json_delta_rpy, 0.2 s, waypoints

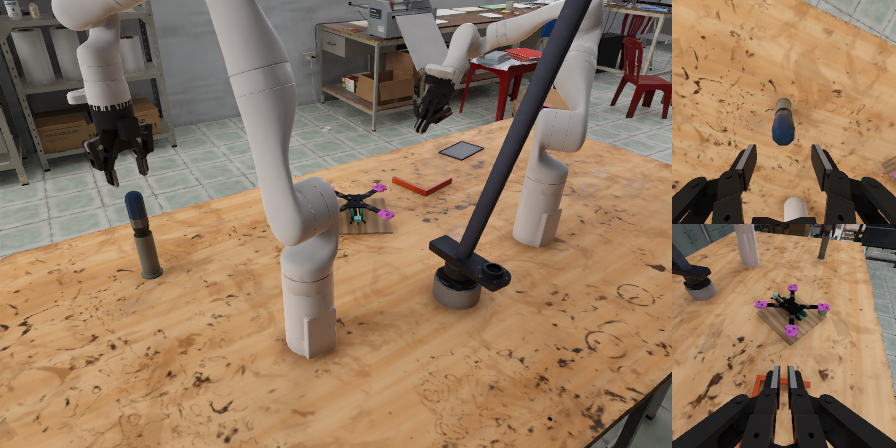R 453 -289 951, -23 73 -64, 95 30 0, 8. L 442 526 1017, 0 0 -100, 36 -93 0, 60. Camera -542 664 1433, 72 -47 -52, -55 -84 0

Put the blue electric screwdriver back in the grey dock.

{"right": {"position": {"x": 0.0, "y": -0.1, "z": 0.0}, "rotation": {"roll": 0.0, "pitch": 0.0, "yaw": -0.1}, "grip": 0.11}, "left": {"position": {"x": 0.3, "y": 1.5, "z": 16.1}, "rotation": {"roll": -0.2, "pitch": 0.2, "yaw": 0.1}}}
